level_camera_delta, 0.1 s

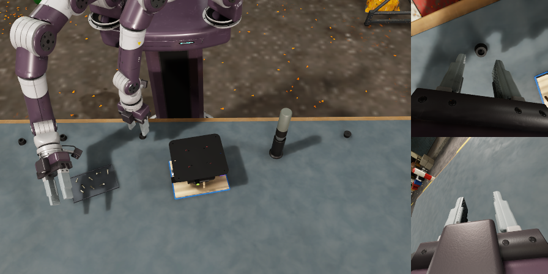R -415 976 507, 32 35 -88, -82 57 -7, 46. L -236 1043 808, 1 100 0, 87 -1 -49, 46. Base. Camera 1101, 0 81 59, 100 1 0

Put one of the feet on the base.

R446505502503516517500 L500500500 B500500500
